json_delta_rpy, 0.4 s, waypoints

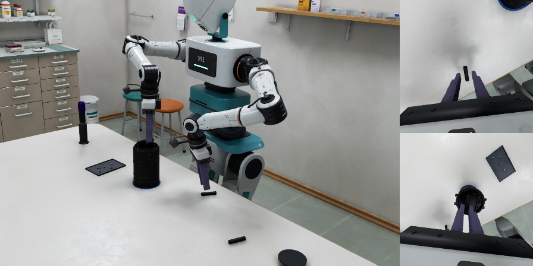R 436 74 201, 0 0 -100, -51 -86 0, 13. L 298 269 50, -19 7 -98, -33 -94 0, 34. Base. Camera 1179 1447 805, -55 -76 -35, -82 57 4

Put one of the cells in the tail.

{"right": {"position": {"x": 0.0, "y": -0.2, "z": 0.3}, "rotation": {"roll": 0.1, "pitch": -0.1, "yaw": 0.2}, "grip": 0.00}, "left": {"position": {"x": 0.1, "y": 1.2, "z": -4.3}, "rotation": {"roll": 0.0, "pitch": -0.1, "yaw": 0.0}}}
